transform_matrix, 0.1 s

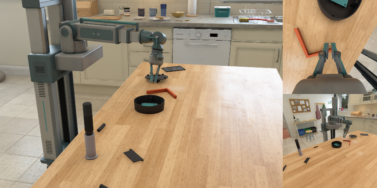R 575 -146 101, -7 -31 -95, -91 -38 20, 8. Base. Camera 935 -1843 674, -23 91 -36, 97 24 -2
matrix: 0.418 -0.905 -0.075 0.575 -0.872 -0.378 -0.311 -0.146 0.253 0.195 -0.948 0.101; gripper: 0.008
base: 0.000 0.000 0.000

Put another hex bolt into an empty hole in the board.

matrix: 0.331 -0.943 0.027 0.563 -0.855 -0.311 -0.416 -0.224 0.400 0.115 -0.909 0.101; gripper: 0.000
